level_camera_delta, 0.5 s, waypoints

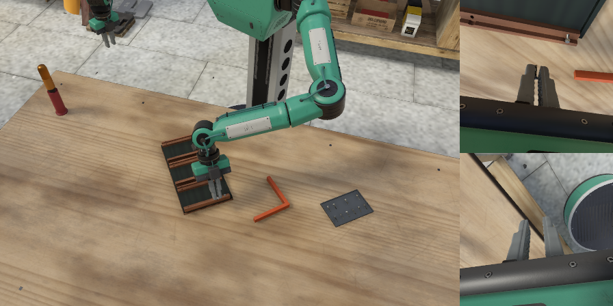R -495 962 1389, 0 100 0, 68 0 74, 18. L -38 1039 686, 17 89 -43, 94 0 35, 6. Base. Camera 1122, 0 77 64, 100 0 0

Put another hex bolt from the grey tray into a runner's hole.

R499500500 L407516501471500490498
